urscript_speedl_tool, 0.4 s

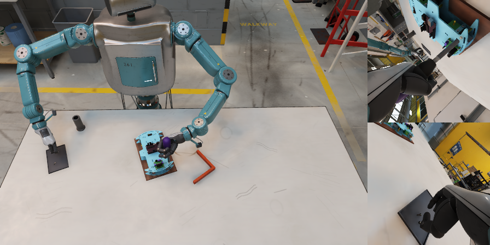R -664 1116 746, -4 99 -12, 57 -8 -82, 5, tips 17 33 107, 18 61 108, 6 43 74. L -107 970 607, -43 16 -89, 88 -15 -45, 0, tips 36 -65 102, 20 -35 72, 5 -34 70. Base. Camera 1148, -1 77 64, 100 1 0

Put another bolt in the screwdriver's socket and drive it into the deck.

speedl(in_tool([0.007, -0.008, 0.067, -0.02, -0.01, 0.02]), a=5) # right
rq_move(244) # right
set_thumb([0.000, 0.000, 0.000]) # right
set_index([0.000, 0.000, 0.000]) # right
set_middle([0.000, 0.000, 0.000]) # right
speedl(in_tool([0.000, 0.000, 0.000, 0.00, 0.00, 0.00]), a=5) # left
rq_move(255) # left
set_thumb([0.000, 0.000, 0.000]) # left
set_index([0.000, 0.000, 0.000]) # left
set_middle([0.000, 0.000, 0.000]) # left
set_base([0.000, 0.000, 0.000])
